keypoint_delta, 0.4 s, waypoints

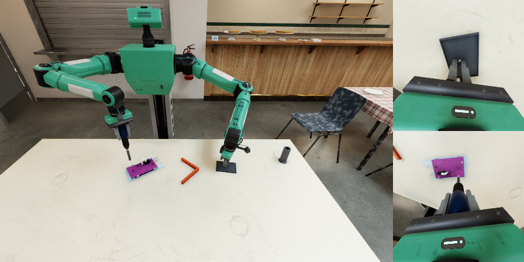R -354 523 720, 1 100 -3, -77 -1 -64, 37. L 175 734 742, -8 100 5, -47 0 -88, 8. Base. Camera 1510, 1 56 83, 100 -1 0

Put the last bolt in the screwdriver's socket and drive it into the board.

R500499500471499477528500524 L500500500504499507496499493 B500500500
